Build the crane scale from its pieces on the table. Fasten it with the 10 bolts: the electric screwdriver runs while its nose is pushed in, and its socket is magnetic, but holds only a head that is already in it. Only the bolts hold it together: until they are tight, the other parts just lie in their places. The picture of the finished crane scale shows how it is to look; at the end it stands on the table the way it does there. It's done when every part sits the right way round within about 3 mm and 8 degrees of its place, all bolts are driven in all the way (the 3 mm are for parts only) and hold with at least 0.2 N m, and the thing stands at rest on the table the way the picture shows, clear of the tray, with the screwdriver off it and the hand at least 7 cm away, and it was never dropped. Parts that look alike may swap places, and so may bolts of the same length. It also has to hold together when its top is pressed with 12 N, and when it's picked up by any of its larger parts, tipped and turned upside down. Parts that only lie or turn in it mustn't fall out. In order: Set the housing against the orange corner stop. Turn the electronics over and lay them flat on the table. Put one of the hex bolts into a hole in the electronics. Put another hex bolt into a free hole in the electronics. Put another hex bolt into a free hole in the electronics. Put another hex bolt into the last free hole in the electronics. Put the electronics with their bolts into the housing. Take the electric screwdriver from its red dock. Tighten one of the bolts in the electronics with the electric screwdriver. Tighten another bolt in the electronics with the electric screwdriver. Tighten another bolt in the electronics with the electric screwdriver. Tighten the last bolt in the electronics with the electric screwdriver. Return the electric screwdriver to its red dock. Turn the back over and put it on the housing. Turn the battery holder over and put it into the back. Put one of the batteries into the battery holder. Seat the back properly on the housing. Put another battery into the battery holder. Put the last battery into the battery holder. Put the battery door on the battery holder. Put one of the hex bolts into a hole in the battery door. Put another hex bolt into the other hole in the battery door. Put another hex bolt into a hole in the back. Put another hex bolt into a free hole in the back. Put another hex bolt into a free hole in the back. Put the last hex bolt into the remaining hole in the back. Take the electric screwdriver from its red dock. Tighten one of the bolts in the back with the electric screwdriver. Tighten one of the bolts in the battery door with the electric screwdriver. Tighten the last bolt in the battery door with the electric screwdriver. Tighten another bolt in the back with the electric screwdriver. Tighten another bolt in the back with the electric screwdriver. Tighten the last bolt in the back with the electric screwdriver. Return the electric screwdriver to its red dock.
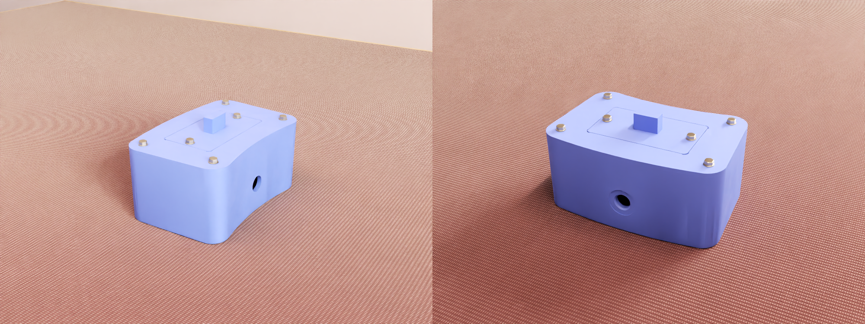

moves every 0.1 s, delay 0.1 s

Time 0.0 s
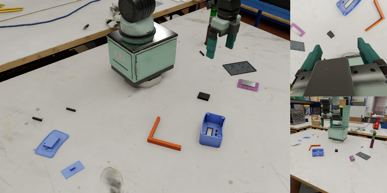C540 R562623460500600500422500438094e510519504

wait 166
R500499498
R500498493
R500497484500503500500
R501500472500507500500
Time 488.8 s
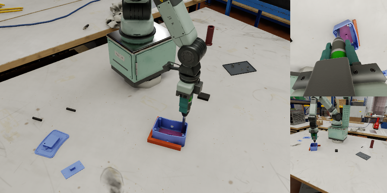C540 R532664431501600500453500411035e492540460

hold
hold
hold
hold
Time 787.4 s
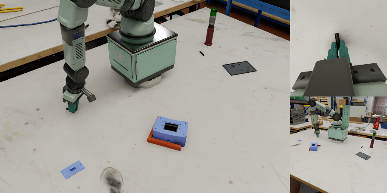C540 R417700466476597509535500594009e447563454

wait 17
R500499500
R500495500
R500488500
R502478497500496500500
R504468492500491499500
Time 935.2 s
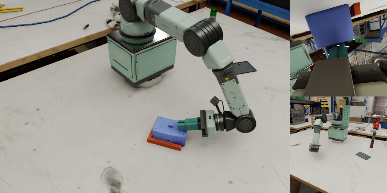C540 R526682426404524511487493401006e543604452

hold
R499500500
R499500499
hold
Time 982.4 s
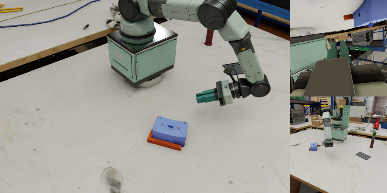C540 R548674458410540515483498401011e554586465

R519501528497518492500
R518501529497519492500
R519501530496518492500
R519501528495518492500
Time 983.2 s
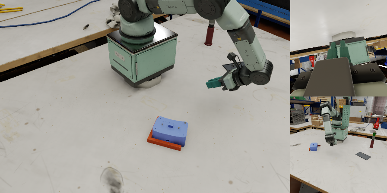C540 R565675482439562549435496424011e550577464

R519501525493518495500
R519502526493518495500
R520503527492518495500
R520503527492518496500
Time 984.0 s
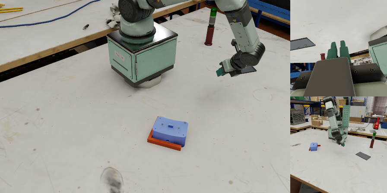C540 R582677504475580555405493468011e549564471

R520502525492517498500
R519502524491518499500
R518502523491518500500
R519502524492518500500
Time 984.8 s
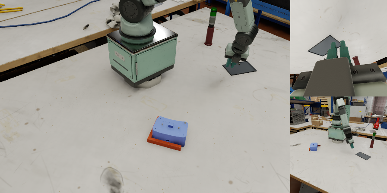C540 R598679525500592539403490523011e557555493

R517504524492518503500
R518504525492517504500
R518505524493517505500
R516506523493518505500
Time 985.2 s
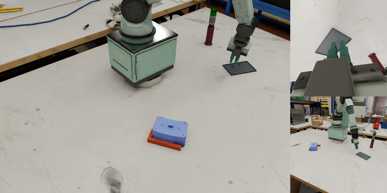C540 R606681535503596528413489547011e562554512

R516507523493518505500
R518511525493517505500e508516545
R520516528494517506500
R520521526496514505500
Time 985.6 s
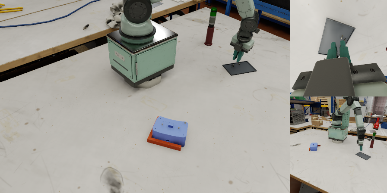C540 R613685546501598518429489569011e566559532

R517525522497510504500
R510522513
R503517507499502500500
R500510501
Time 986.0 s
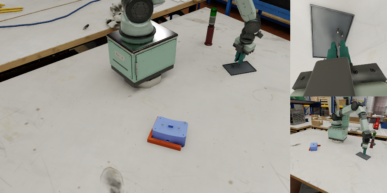C540 R619694553498599514438488578011e570571544

hold
hold
hold
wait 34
R501500501
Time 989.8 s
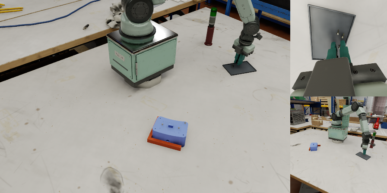C540 R619696554499599514439488578011e571573544

R507501505500503500500
R513502509500507500500
R513504509500508500500
R510505508501508500500
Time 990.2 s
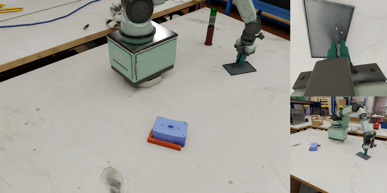C540 R622697556499599514444488582011e571575546

R506504504
R502504501500502500500
R500504500
R500504500
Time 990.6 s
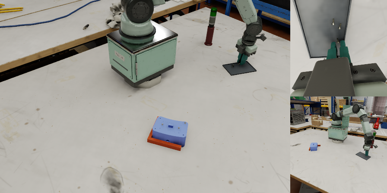C540 R624699557500599514449488585011e572578548

R500503500
hold
hold
R500500500500500500496
hold
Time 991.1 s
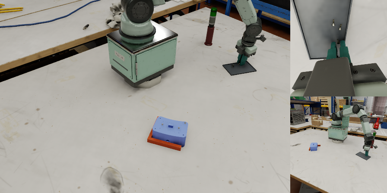C540 R624700557500599514449488585011e572579548

R500500500500500500497
hold
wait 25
R500499500
R500494500
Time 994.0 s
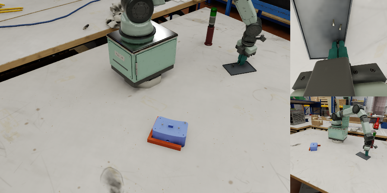C540 R624699557500599514449488585006e572579548

R500486498
R498476489
R495471477
R492473465500501500500
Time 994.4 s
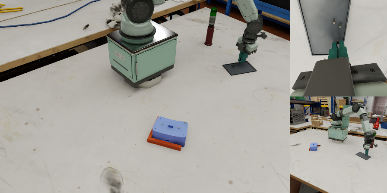C540 R624694556500599514449488585006e571574547

R489479457500502500500
R485484451500503501500
R482488451500504501500
R480490450500504500500
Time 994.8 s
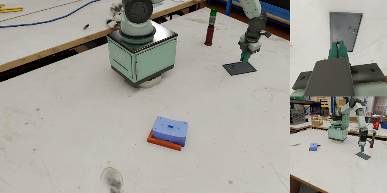C540 R620684538501599514452488587006e568563536

R479491451500503500500
R475492450500503500500
R473493452500503500500
R470494451500503500500
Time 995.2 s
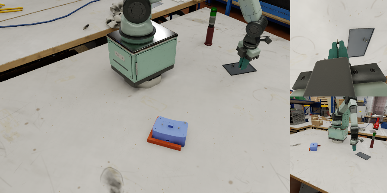C540 R610680518502599514456488589006e564556523

R470495452500504499500
R470496456501504496500
R471497459503504492500
R470497461504504488500
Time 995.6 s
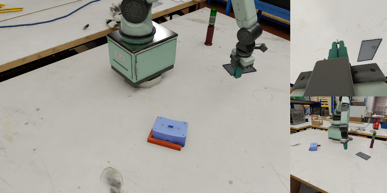C540 R598678497505599515461488591006e558550507

R471497466505504486500e458492433
R472497469505504485500e451497434
R474497472505503485500e445503435
R473496473504503486500e437508436
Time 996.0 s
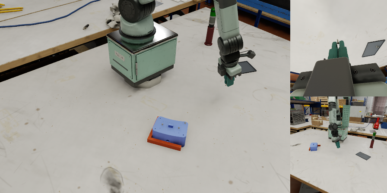C540 R586677483525595521464489593006e541546480

R474496474504503486500e431514441
R473497473505503485500e430518450
R470497472505504484500e427521459
R464495471504504482500
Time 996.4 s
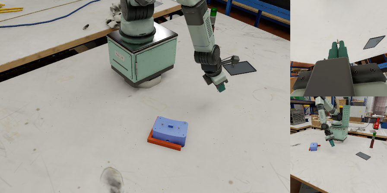C540 R574675471545586525466491594006e513551455

R461495472504504481500
R459497472505504481500
R457498473505504481500
R455497474504503481500
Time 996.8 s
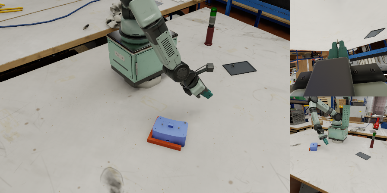C540 R558673459568569526471493595006e483560445

R454498476504502481500
R452501477505502481500e451531498
R453502479505502481500
R454501480504501481500
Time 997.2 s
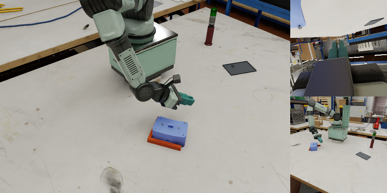C540 R539673449585545526473495596006e461570444

R453502483504501482500
R454505486503501485500
R463509490502501490500
R474512494501500495500
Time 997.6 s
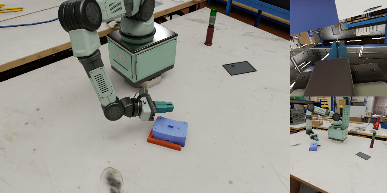C540 R519674442594521526474497596006e446584446

R485513497
R493512499
R498508499
hold
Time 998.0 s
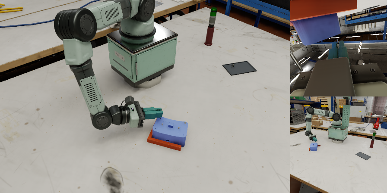C540 R511679440595517526474498596006e442591446

hold
hold
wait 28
R500502500
R500505501
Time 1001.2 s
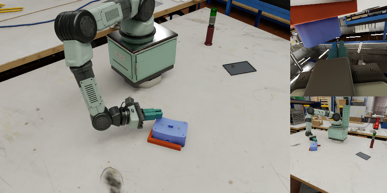C540 R511679440595517526474498596006e442592446

R500506501
R500505501
R500503500
R500501499
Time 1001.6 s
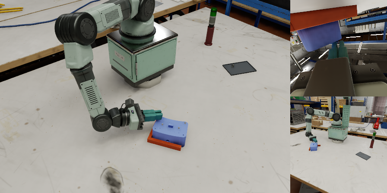C540 R511681440595517526474498596006e442594445

hold
R501500501
hold
R499500501
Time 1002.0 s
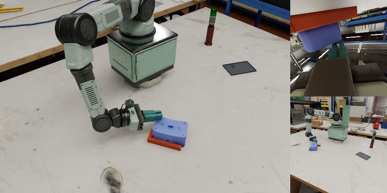C540 R511682440595517527473498596006e442594445

hold
R498500499
R499501499
R500501500
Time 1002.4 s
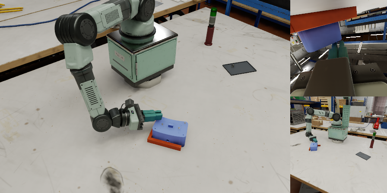C540 R511682440595517526474498596006e442594445

R501500500
R501500500
hold
R500500501
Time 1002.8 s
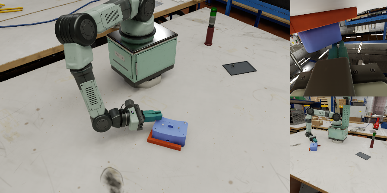C540 R511682440595517527474498596006e442594445

R500500500
R500501499
hold
hold
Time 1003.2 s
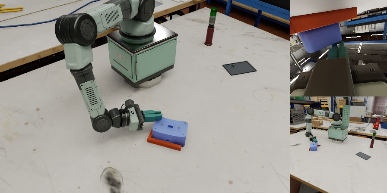C540 R511682440595517527474498596006e442594445

hold
hold
hold
hold
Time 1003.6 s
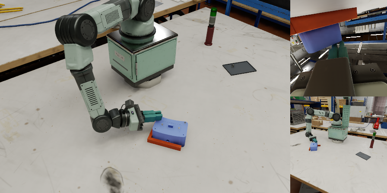C540 R511682440595517527473497596006e442594445

hold
hold
hold
R500501500
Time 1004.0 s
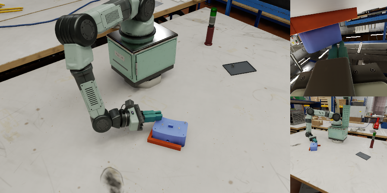C540 R511682440595517527473497596006e442594445

R500501500500500499505
hold
hold
hold
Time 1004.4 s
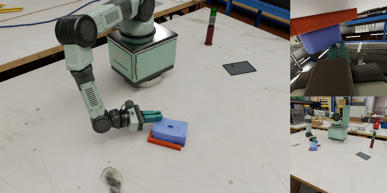C540 R511682440595516527473498596011e442595445

hold
hold
hold
hold
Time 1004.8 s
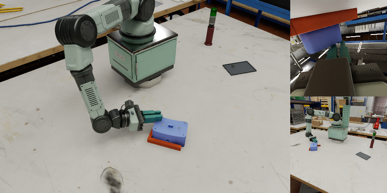C540 R511682440595516527473498596011e442595445

hold
hold
hold
hold
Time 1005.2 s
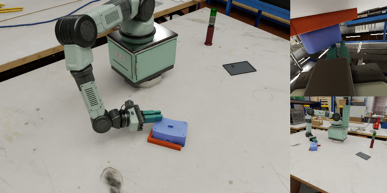C540 R511682440595516527473498596011e442595445

hold
hold
hold
hold
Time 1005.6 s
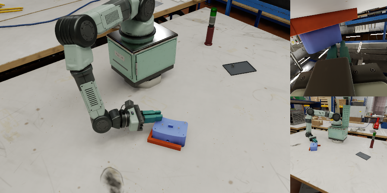C540 R511682440595516527473498596011e442595445

hold
hold
hold
hold
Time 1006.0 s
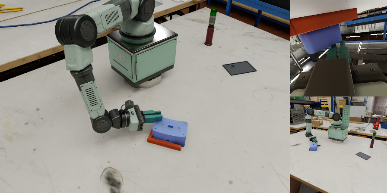C540 R511682440595516527473498596011e442595445

hold
hold
hold
hold
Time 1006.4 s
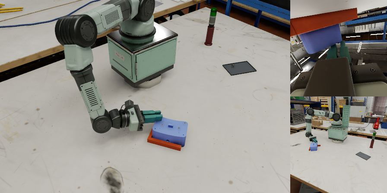C540 R511682440595516527473498596011e442595445

hold
hold
hold
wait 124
R501495501
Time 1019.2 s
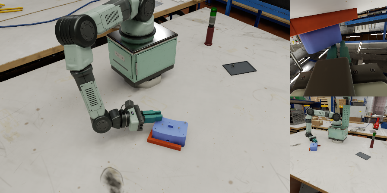C540 R511682440595516527473498596011e442595445

R503488501500500501500
R515484499500500503500
R529485498499500505500
R542489501498499509500
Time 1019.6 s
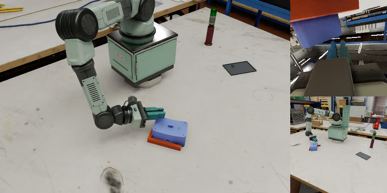C540 R516678440595519527474497596011e443590445

R546494504497499514500
R548497507496499518500
R547499509496499519500
R543500512496499519500
